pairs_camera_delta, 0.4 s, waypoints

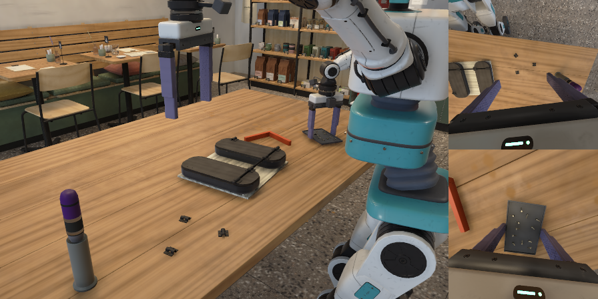R 397 -64 1507, -1 92 40, 94 -13 30, 96. L -72 -97 781, 0 92 40, -44 36 -82, 128. Base. Camera 565, 0 -92 -40

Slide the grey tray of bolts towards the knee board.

R: position x=-22 y=+18 z=-46 rotation rx=-0.1 ry=+0.2 rz=-0.1 grip=-11 | L: position x=+0 y=+0 z=+0 rotation rx=+0.1 ry=+0.0 rz=+0.0 | base forward=+0 left=+0 turn_left=+0.0
